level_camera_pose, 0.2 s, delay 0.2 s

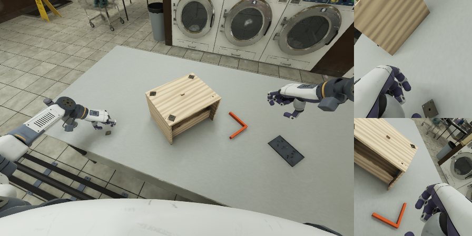R 366 409 327, 0 100 0, -50 0 86, 27, tips 16 18 106, 16 76 108, 6 44 74, -10 40 66, -21 39 60. L -382 670 416, 1 100 1, -96 1 -27, 26, tips 16 -18 106, 16 -76 108, 6 -43 74, -10 -40 66, -21 -40 59. Base. Camera 712, 0 81 58, 100 0 0
R591602332500600500450500586027t500500500i500500500m500500500r500500500l500500500 L405667354501600501404501473026t500500500i500500500m500500500r500500500l500500500 B500500500

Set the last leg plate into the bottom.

R591602332500600500450500586028r500500501l500500499 L403677351501600500402501479027m500500499r500500499
